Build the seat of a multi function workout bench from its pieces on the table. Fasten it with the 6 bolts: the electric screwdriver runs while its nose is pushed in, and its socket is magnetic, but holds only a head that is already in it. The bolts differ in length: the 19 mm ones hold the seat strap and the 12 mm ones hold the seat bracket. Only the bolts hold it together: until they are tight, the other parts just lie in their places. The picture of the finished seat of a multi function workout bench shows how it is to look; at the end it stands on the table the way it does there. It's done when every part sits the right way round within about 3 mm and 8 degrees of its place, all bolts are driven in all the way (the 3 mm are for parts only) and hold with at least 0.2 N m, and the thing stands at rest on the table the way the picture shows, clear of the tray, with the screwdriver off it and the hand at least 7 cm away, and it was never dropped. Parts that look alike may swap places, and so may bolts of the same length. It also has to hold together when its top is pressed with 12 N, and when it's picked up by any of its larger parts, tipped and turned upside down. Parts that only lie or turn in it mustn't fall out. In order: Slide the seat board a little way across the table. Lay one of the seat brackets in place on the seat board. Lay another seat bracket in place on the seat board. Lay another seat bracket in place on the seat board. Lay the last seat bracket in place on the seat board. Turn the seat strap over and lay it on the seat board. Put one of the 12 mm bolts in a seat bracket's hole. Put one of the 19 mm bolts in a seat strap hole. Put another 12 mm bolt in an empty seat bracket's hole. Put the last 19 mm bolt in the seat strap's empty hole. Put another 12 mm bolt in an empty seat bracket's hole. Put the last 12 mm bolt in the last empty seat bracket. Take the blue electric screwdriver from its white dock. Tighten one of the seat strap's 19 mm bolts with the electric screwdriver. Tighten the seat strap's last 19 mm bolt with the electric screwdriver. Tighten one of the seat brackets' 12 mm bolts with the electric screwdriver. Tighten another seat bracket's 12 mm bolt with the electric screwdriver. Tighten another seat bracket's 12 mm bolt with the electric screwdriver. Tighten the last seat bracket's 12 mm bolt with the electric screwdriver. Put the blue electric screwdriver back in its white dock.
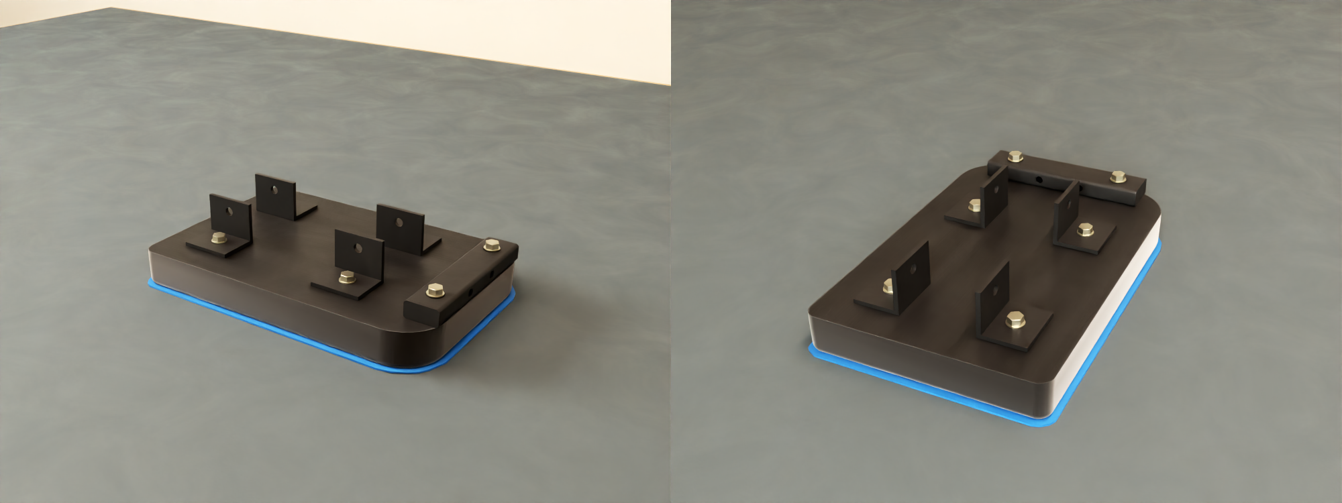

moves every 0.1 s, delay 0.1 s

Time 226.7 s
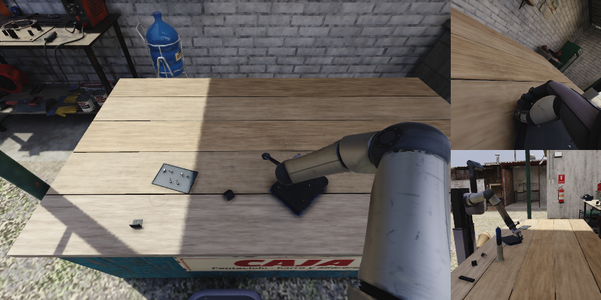C550 R563655360499594535580480556008t513529605i520549606m505550605r491534556e570556297 E500550

R502500501
R501496508
R501490511t500498500i500502500m499492496
R499479510t500494500i500506500m499501499
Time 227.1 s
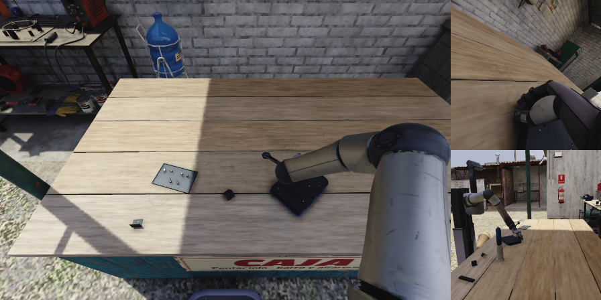C550 R564654361500594534581480555004t513529605i520550606m504542602r491534556e570557298 E500550

R499467507m499507501
R498462503m501512504
R499463501m501511504
R499474500m502508503
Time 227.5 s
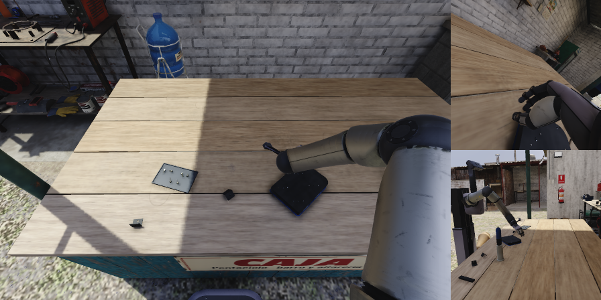C550 R564645360501594534583480552018t513523605i520555606m504552604r491534556e569551291 E500550

R499486500
hold
hold
hold
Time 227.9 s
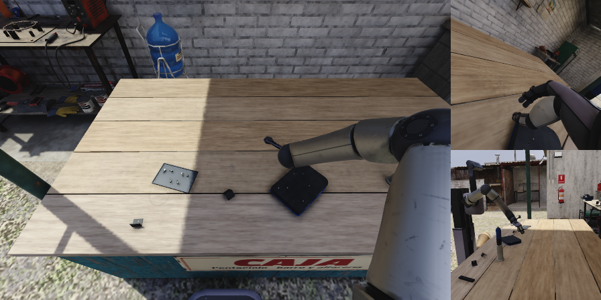C550 R564641360501594534583480552020t513523605i520555606m505556605r491534556e569549290 E500550

R499498499
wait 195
Rt500499500i500501500
Rt499493501i499509501m499495497
Rt499481502i497521502m499485483
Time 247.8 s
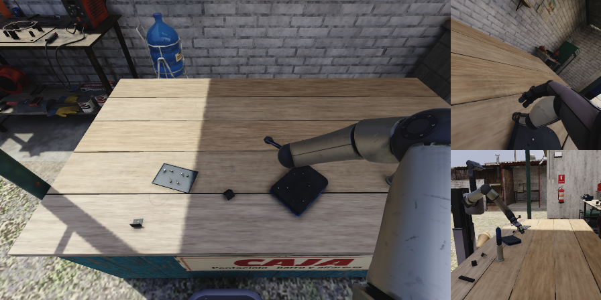C550 R564641360501594534583480552021t513523605i520556606m505555605r491534556e569549290 E500550

Rt500472500i496527500m499482469
Rt501474497i496523496m500488467
Rm501496476
Ri497507498m501499490
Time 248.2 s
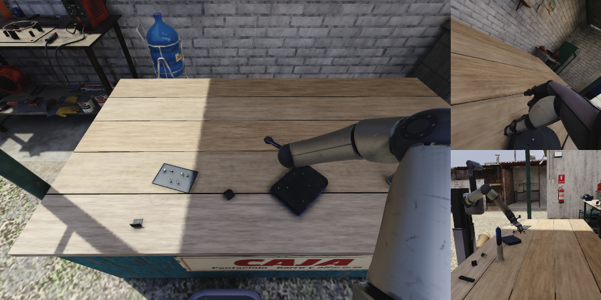C550 R564641360501594534583480552050t513497605i516582606m504537575r491534556e569549290 E500550

Rm500500495
hold
hold
hold
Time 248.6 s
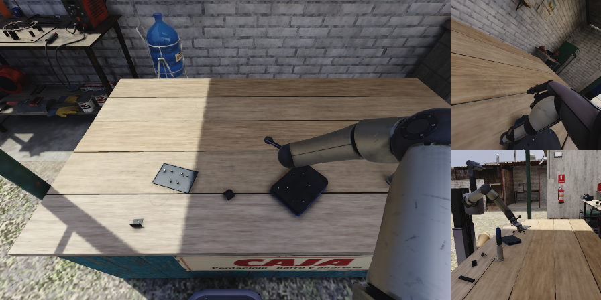C550 R564641360501594534583480552060t513490603i513589604m505536563r491534556e569549290 E500550

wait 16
R494499497498500501500t500513501i500488501
R485499492494500505500t500517501i500484501
R472499485489499509500t500515501i500486501
R461499477484499513500t500505500i500496500r500500499
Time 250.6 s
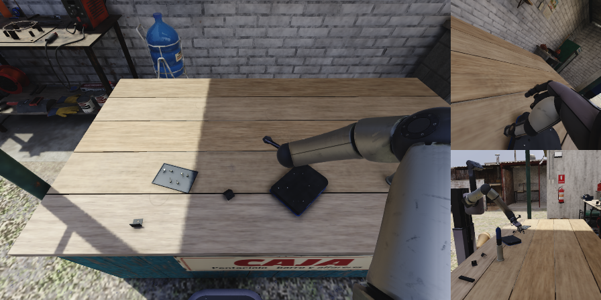C550 R561641359498595531584484553041t513503604i513575605m505536563r491534556e569548290 E500550

R453499472481498516500t500510500i500491500m501500498r500500498
R447500470479497517500t500510500i500490500m501500497r500500497e500493497
R444500470478496518500t500509500
R442501472477496518500t499496500i499504500m500500501r500500502
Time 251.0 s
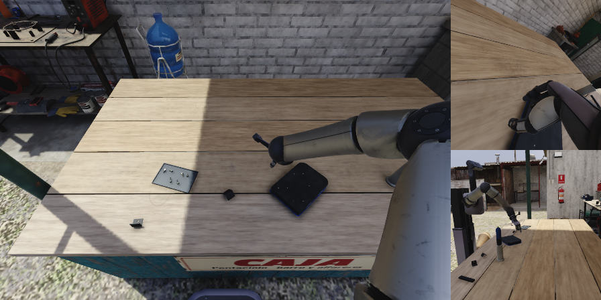C550 R546642350481598511583510555025t513513604i513565605m506536560r491534553e568545289 E500550

R442500473477496518500e499509505
R443500475477495518500t500494500
R446499476478494517500i500502500
R450499477480494516500
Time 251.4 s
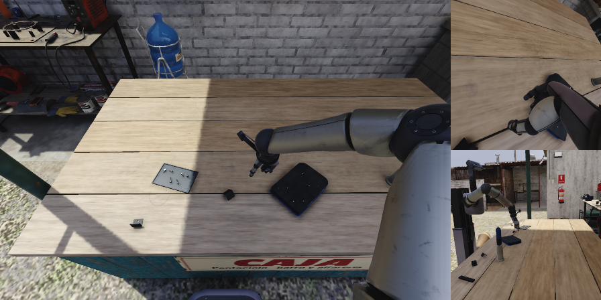C550 R524642340460590482574544552032t513508605i512570605m506536562r491534556e567548291 E500550

R456499479483495514500e498518508
R463499481486496512500
R471499485489497509500
R479499488492497507500
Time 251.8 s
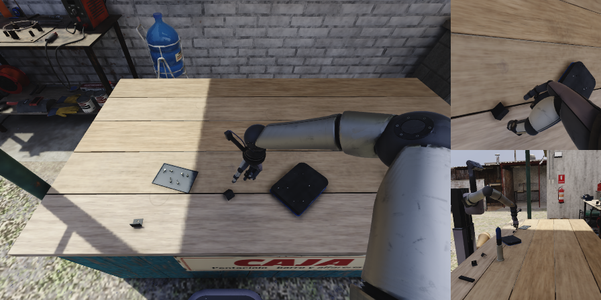C550 R511641333449578465563562546033t513508605i512570605m506536562r491534556e567553293 E500550

R484499491494498505500
R488499493496498504500
R491498496497499503500
R493498497498499502500
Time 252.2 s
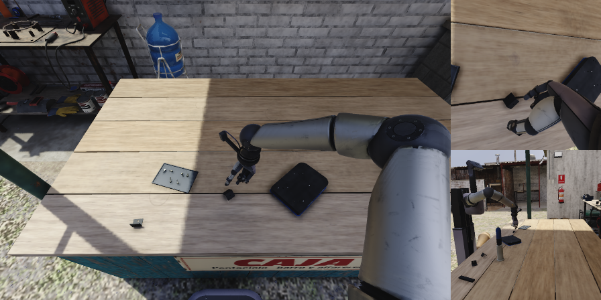C550 R507641331446574460559568544033t513508605i512570605m506536562r491534556e566554294 E500550

R495499497
R497499498
hold
hold
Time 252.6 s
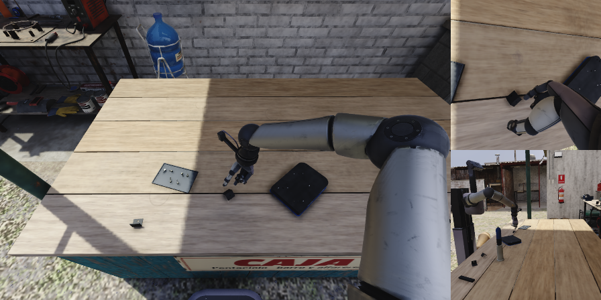C550 R505641330445572458558569543033t513508605i512570605m506536562r491534556e565555295 E500550

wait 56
R499501499
R498509499
R498517499
R498523500
R498523500500501500500
